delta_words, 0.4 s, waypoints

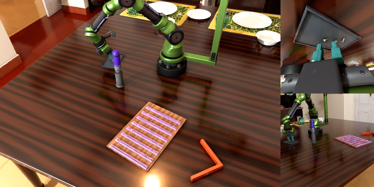R -196 788 1187, 41 88 24, -50 0 87, 24. Camera 819, -3 68 74, 100 4 0

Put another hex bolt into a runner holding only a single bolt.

R up 8 near 1 tipnear 1 cw 4 tipleft 1
